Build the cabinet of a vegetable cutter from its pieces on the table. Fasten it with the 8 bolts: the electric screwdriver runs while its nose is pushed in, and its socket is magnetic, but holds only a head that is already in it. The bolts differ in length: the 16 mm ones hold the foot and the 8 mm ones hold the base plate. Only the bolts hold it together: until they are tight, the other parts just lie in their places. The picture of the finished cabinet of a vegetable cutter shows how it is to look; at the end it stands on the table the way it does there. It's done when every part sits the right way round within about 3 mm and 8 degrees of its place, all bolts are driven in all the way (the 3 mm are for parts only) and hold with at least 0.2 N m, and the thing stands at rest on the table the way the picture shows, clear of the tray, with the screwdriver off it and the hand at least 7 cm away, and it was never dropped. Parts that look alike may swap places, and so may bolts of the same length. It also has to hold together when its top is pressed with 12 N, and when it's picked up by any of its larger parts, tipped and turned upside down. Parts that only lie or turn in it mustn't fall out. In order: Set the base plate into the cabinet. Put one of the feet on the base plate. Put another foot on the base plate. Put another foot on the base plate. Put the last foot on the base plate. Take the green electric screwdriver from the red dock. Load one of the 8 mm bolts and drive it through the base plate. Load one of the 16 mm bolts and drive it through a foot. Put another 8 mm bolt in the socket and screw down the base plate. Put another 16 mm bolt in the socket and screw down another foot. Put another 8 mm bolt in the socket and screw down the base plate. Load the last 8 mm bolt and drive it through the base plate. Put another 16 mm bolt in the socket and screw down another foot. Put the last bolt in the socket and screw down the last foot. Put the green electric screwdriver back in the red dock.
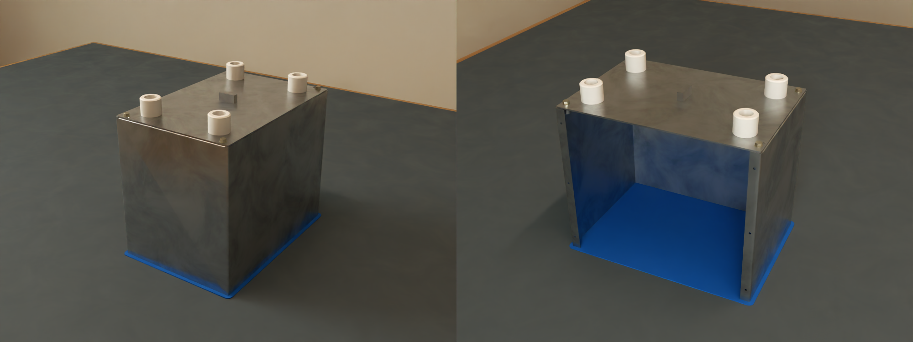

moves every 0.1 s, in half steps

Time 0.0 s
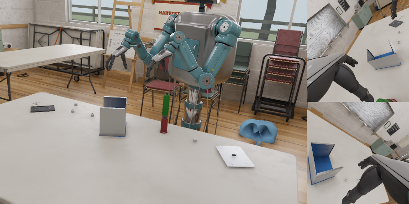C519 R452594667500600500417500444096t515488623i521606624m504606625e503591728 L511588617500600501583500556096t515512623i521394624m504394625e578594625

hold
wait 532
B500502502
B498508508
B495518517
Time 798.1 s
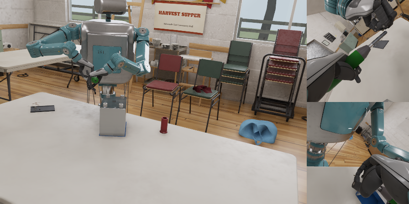C519 R404616677503600501594497534000t518539606i520552608m506544568e318578696 L421621638482598491597519512000t518438617i521432624m505462620e488599700

hold
Lm500503499
Lt505482489m500502499
Lm500503499
Lm501505497
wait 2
Lm500503498
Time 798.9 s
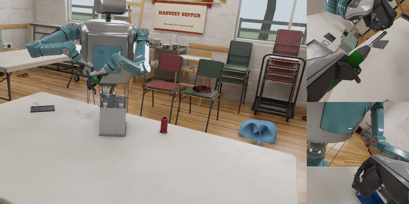C519 R404616677503600501594497534000t518539606i520552608m506544568e318578696 L421621638482598491597519512000t518438617i521433624m505462620e488599700

hold
hold
Lm501505497
hold
hold
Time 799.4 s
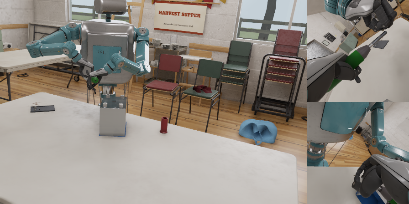C519 R404616677503600501594497534000t518539606i520552608m506544568e318578696 L421621638482598491597519512000t518438617i521433624m505462620e488599700

Lm500503499
Lm500502499
Lm500503498
Lm501505497
hold
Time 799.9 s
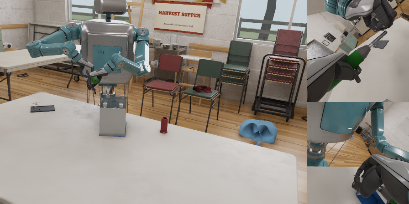C519 R404616677503600501594497534000t518539606i520552608m506544568e318578696 L421621638482598491597519512000t518438617i521433624m505461620e488599700

hold
Lm500503498
Lm500503499
Lm500503498
Lm501505497
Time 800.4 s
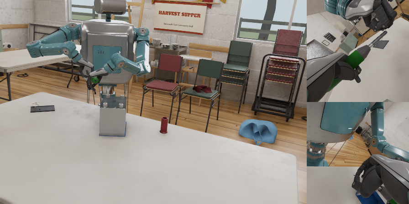C519 R404616677503600501594497534000t518539606i520552608m506544568e318578696 L421621638482598491597519512000t518438617i521433624m505461620e488599700

Lm501506496
Lm501505497
Lm500503499
Lt505482488
hold
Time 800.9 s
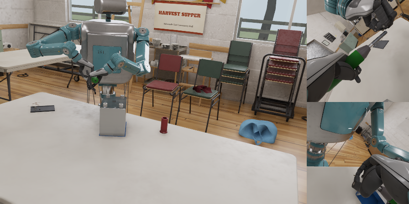C519 R404616677503600501594497534000t518539606i520552608m506544568e318578696 L421621638482598491597519512000t518438617i521432624m505461621e488599700

Lm501506497
Lt505483489m501507495
Lm501506496
Lm500503498
Lm500502499
hold
Lm501505497
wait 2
